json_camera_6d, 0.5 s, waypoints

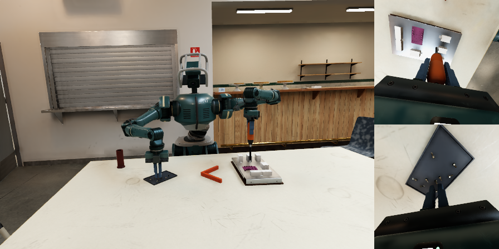R -144 252 1083, 4 98 17, 100 -4 4, 8. L 344 38 1180, 3 98 18, -1 -18 98, 34. Base. Camera 467, -4 -98 -18
{"right": {"position": [-0.144, 0.252, 1.083], "rotation": [-0.051, -0.170, 0.984, 0.998, -0.045, 0.044], "gripper": 0.008}, "left": {"position": [0.344, 0.038, 1.180], "rotation": [-0.999, 0.034, -0.004, -0.010, -0.175, 0.984], "gripper": 0.034}, "base": [0.000, 0.000, 0.000]}

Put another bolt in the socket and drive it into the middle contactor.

{"right": {"position": [-0.145, 0.252, 1.083], "rotation": [-0.051, -0.170, 0.984, 0.998, -0.045, 0.044], "gripper": 0.009}, "left": {"position": [0.346, 0.039, 1.185], "rotation": [-0.999, 0.034, -0.004, -0.010, -0.175, 0.984], "gripper": 0.000}, "base": [0.000, 0.000, 0.000]}
